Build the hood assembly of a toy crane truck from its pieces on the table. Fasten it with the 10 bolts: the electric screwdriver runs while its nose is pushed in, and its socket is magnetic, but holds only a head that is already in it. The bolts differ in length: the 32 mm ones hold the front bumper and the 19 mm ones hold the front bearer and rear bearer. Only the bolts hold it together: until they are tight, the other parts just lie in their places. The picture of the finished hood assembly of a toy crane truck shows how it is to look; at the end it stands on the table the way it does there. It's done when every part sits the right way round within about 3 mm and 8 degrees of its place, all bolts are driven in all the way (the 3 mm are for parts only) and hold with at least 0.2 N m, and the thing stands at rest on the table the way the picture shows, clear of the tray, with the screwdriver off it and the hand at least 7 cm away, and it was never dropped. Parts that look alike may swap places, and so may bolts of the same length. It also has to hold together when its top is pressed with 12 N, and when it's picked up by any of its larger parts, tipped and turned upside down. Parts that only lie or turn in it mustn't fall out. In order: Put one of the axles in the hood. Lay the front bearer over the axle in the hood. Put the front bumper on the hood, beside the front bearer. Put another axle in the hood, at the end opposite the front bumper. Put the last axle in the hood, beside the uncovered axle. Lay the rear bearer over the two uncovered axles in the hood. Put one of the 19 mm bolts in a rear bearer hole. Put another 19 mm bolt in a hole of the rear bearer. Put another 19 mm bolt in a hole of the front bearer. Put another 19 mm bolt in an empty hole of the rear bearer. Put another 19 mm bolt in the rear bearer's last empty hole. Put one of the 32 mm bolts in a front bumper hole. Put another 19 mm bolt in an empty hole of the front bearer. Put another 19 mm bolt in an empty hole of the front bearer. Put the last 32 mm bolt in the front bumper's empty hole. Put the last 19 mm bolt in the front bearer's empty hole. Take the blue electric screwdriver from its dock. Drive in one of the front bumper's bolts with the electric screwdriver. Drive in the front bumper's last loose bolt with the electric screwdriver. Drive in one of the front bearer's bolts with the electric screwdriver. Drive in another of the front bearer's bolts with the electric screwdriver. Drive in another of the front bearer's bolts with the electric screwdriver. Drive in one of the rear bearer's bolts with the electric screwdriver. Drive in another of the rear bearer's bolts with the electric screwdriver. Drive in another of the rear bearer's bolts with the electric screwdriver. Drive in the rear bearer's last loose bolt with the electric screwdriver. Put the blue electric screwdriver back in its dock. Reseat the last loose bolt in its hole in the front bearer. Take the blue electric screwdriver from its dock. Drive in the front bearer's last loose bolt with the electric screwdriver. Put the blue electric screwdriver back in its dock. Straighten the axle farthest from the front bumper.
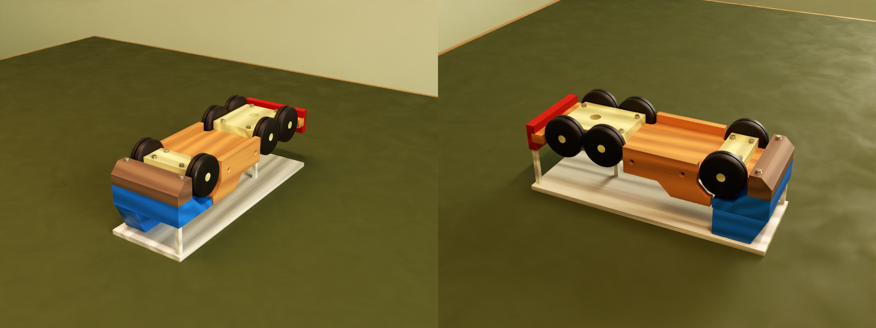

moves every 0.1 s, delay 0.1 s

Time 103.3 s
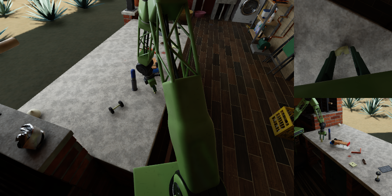C547 R509675435523597508535500407042e508507386 E492548

R499500500497500512500
R501499500496500511500
R499499499495500509500
R499500500494500509500
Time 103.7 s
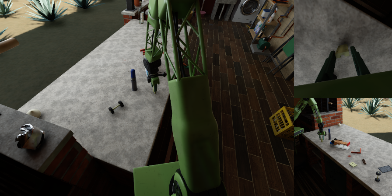C547 R508674434505600501535499406042e515506387 E492548

R499499500494499510500
R499500499494499511500
R499500499494500513500
R499500500494500515500
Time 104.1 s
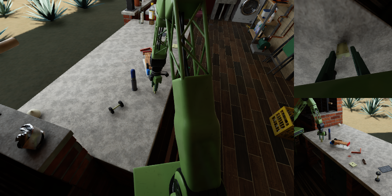C547 R508674434491599493536497407042e522507390 E492548

R499499500494500515500
R498499499494501517500
R498500499494501522500
R499499500494501526500
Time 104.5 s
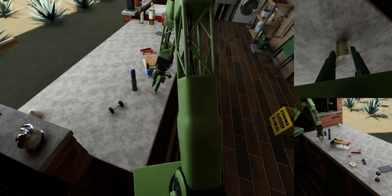C547 R507674434463591484536498407042e533511395 E492548

R498498501493501526500
R498498500491501525500
R499498499491500525500
R500499499491500525500
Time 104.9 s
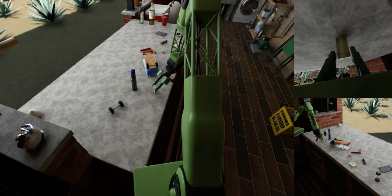C547 R506673434435572476535500406042e547523405 E492548

R499499499490500525500
R499499499490500524500
R500499498491500523500
R500499498493500520500
